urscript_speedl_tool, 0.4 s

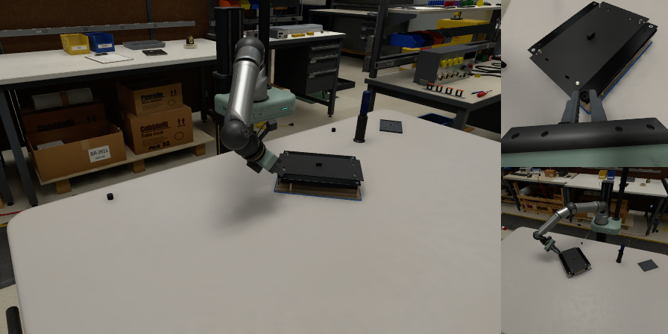R 89 503 959, 56 69 45, 59 4 -80, 15. Base. Camera 576, 0 46 89, 100 -1 0

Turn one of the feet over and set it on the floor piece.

speedl(in_tool([-0.005, 0.000, 0.019, 0.00, 0.00, 0.00]), a=5)
rq_move(255)
set_base([0.000, 0.000, 0.000])
